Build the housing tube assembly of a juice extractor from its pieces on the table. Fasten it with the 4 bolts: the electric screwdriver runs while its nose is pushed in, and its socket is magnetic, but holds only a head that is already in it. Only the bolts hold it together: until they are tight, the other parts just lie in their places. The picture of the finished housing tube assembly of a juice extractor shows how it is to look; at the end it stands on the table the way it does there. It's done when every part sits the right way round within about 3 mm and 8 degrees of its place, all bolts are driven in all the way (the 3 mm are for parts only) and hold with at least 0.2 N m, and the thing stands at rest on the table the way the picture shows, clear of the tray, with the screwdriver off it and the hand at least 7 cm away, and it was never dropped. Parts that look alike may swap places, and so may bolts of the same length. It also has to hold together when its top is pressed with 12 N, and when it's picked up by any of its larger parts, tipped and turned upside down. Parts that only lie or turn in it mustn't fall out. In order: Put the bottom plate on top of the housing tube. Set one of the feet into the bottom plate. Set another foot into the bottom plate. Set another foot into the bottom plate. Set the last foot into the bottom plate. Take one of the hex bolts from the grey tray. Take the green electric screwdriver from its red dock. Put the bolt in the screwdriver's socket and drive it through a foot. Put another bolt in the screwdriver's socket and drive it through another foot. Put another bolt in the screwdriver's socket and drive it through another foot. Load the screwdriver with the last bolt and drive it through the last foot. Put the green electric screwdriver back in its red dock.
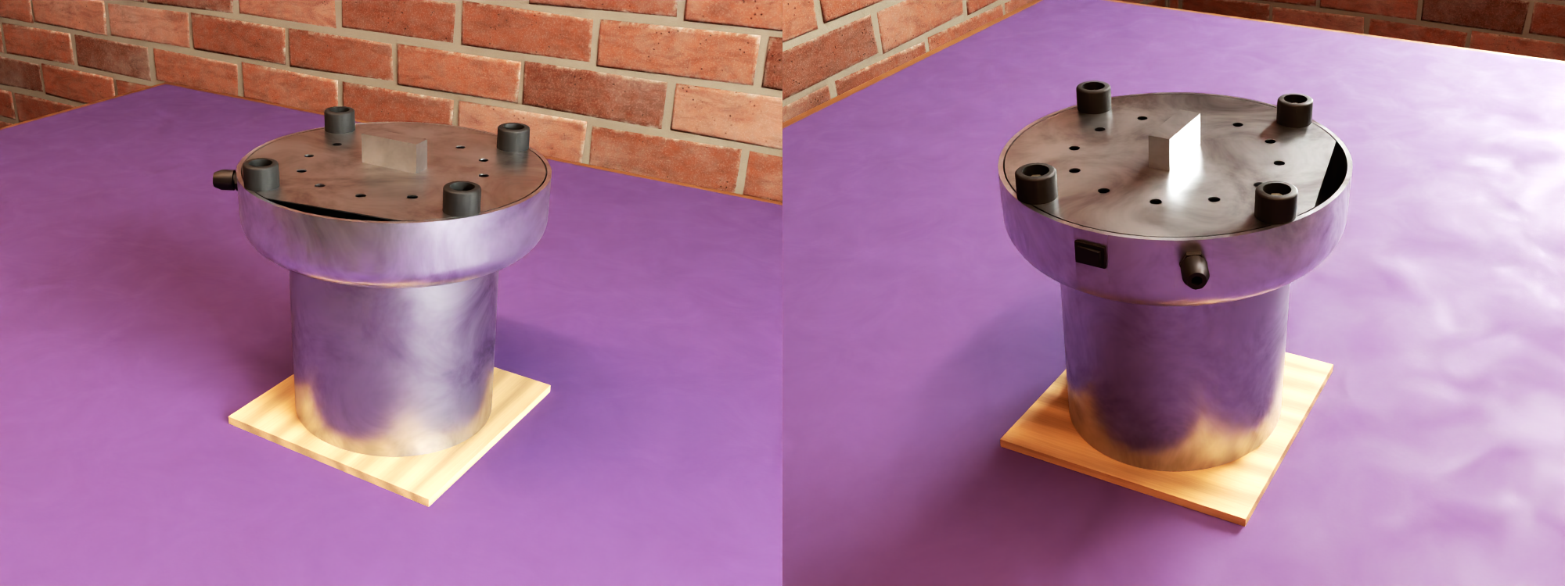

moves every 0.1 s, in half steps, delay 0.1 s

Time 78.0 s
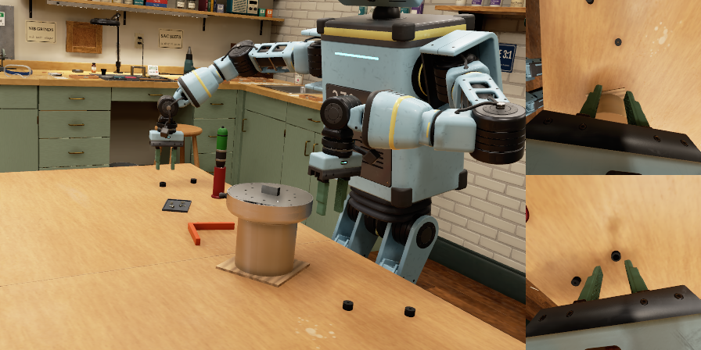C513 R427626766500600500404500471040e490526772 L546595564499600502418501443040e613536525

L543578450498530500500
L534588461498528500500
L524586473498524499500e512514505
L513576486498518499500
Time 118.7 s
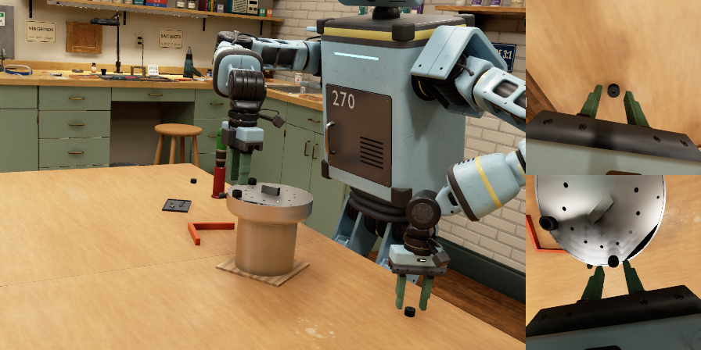C513 R493586589499600500552500415034e482517664 L590637549500600500400500497040e648534531

hold
hold
L500500500500500500460
hold
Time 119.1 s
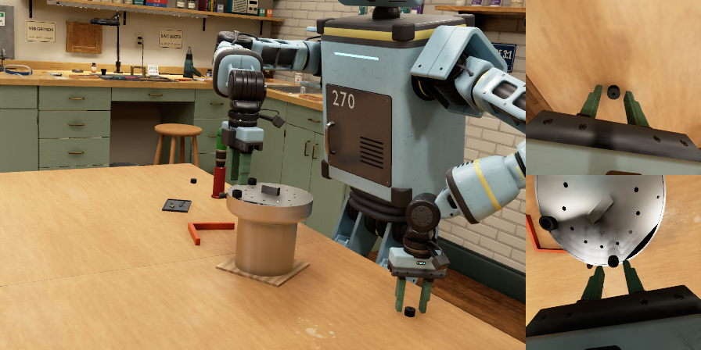C513 R493586589499600499552500415034e483517664 L590638549500600500400500497040e647535531

hold
hold
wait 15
R500498502499504496500 L500496500
R502496508498510490500 L500488500
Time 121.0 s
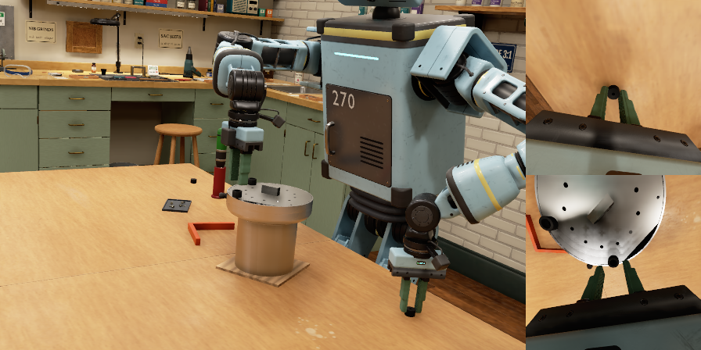C513 R493586589499600500552500415034e483517664 L590638549500600500400500497021e647535531

R502490518497518480506 L494472501502498501500
R502484526496530466500 L483454508507496504500
R505480530495542454500 L471440517512494505500
R505478530498548449500 L453430528516492508500
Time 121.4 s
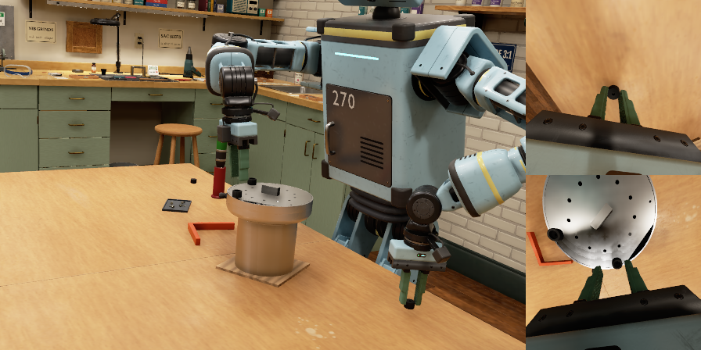C513 R494584592514599496539491408040e478519670 L589633549499600502400499496021e649532531

R505476528499548447500 L438426534523490511500
R506476525503548446500 L430426536528488514500
R504476524508548447500 L427428538530486515500
R503476522510548446500 L424430541530486515500
